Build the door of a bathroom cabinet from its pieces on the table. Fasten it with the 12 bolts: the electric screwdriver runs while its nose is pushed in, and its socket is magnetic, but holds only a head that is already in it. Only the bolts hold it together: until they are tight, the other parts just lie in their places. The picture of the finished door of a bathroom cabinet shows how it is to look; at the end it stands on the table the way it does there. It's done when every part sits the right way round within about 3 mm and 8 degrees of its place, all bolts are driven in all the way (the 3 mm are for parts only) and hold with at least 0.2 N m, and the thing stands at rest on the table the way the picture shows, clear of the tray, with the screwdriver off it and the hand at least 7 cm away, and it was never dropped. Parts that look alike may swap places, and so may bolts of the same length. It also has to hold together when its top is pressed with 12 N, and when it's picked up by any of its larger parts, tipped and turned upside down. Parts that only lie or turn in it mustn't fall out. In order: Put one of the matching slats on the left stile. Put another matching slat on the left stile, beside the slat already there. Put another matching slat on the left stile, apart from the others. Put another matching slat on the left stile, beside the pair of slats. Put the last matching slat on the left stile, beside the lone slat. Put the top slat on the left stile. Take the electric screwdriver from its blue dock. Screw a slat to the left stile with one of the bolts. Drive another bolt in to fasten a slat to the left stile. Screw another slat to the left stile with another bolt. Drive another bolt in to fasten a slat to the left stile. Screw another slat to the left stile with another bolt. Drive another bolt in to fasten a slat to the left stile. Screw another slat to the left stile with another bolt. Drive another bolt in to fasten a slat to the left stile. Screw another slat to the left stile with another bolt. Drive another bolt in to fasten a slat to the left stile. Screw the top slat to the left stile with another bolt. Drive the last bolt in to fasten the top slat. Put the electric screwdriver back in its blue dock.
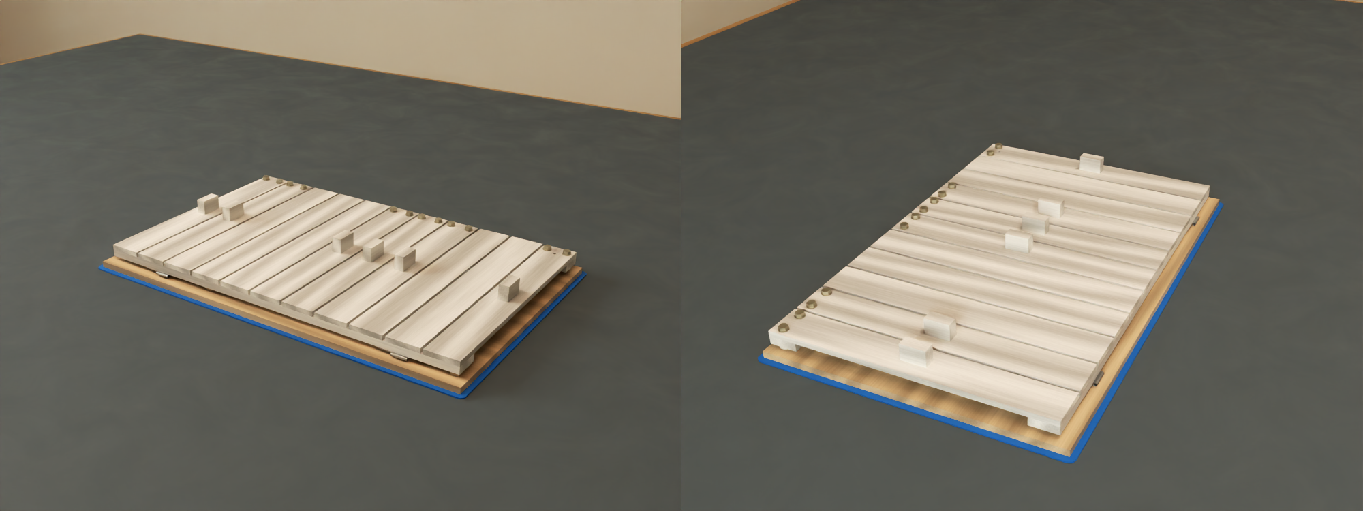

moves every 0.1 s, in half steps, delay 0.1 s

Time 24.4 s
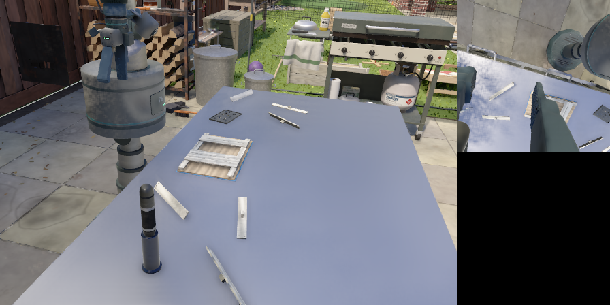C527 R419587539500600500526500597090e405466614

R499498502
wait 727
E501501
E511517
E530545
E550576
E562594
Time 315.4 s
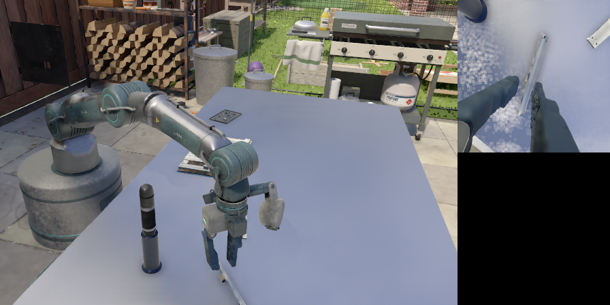C527 R506656414500600500591500542028e438584480

R501508507
hold
R498496504
hold
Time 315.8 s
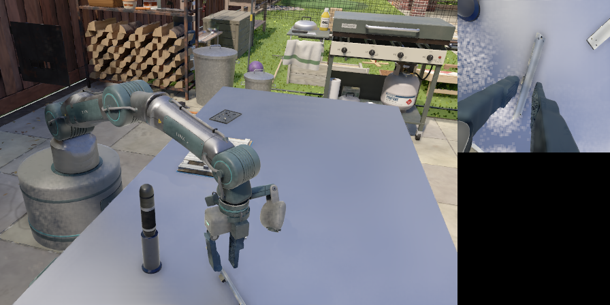C527 R507658415500600500590500543028e438584481

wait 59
R496498503
R497506501
R498514499
R500520500
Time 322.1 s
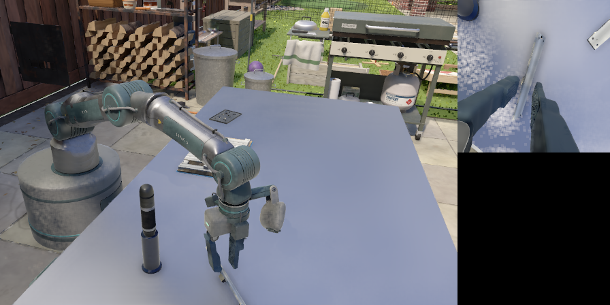C527 R507659415500600500590500543028e438584481

R499520502
R498518504
R496514503
R496512503
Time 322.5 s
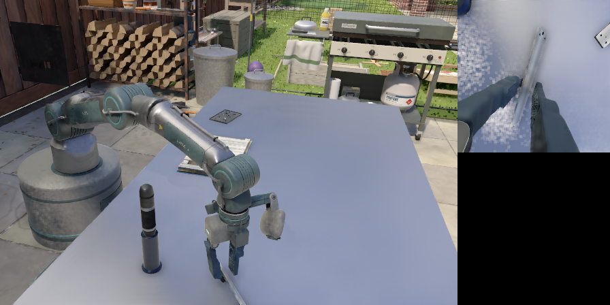C527 R507663415500600500590500543028e439586481

R498510504
R499506502
R499502502
hold
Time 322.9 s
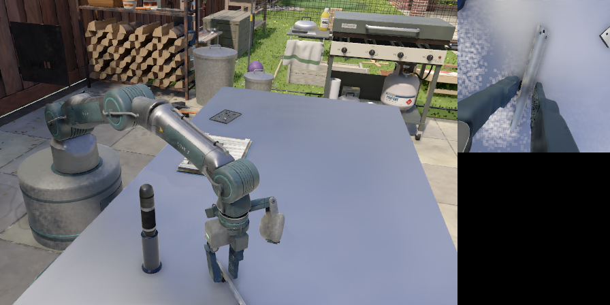C527 R507666415500600500590500543028e439586480

R498498504500500500493
hold
hold
hold
R498496504500500500492
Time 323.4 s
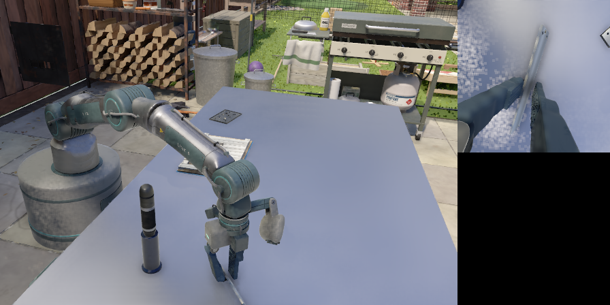C527 R507666415500600500590500543022e439587480

R499496502
hold
R499496502
R498496504498500499494
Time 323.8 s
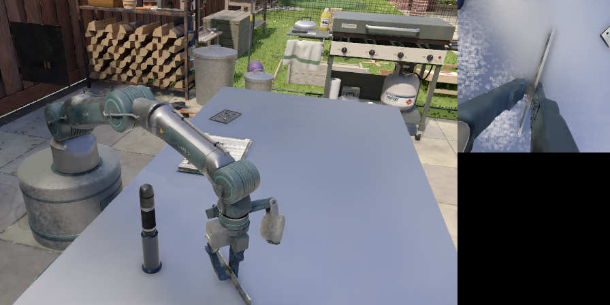C527 R507666415499600500590500543015e439587480

hold
hold
hold
hold
hold
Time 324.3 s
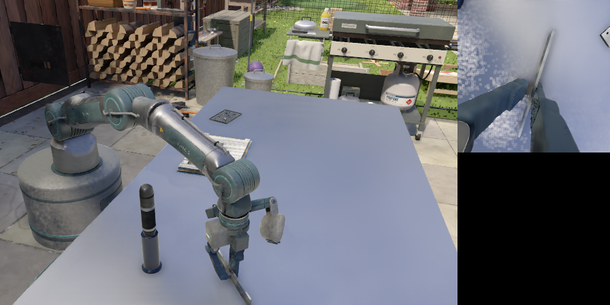C527 R507666415500600500590500543013e439587480

R494494504499500502500
R483492508494500513500
R472492513488500525500
R466494514485500530500
R466494513485500533500
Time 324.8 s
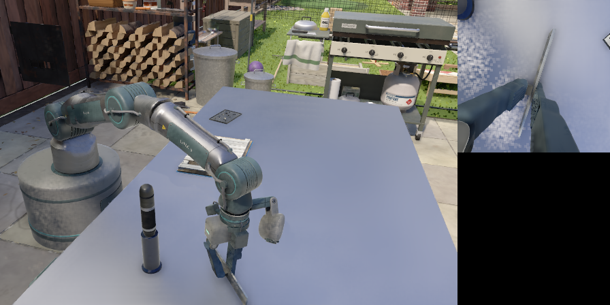C527 R504665416492600496590509543013e440586482

R465496512485500533500
R465498513486500534492
R464502514485500531500
R468502513487500528507
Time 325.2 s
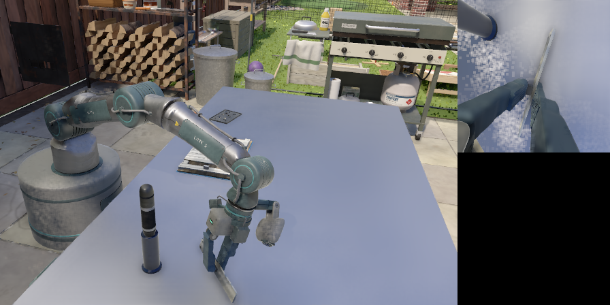C527 R497665418470594486585534540013e444587486

R478502511491500518500
R493498505496500507514
hold
R499496501500500500492
